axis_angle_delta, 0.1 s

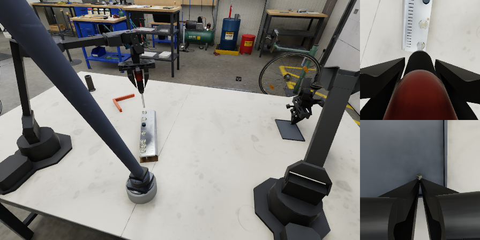R 526 -578 18, 0 -3 -100, 100 2 0, 2. L 369 150 200, 0 -3 -100, -43 90 -3, 35. Camera -310 -211 571, 77 20 -60, 26 -97 1

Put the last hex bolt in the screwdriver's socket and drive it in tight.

right position: -0.1 0.1 0.7; rotation: -0.29 -0.94 0.16 0.1; gripper: 0.0
left position: -1.5 -1.2 1.2; rotation: -0.09 -0.03 1.00 4.9; gripper: 2.4
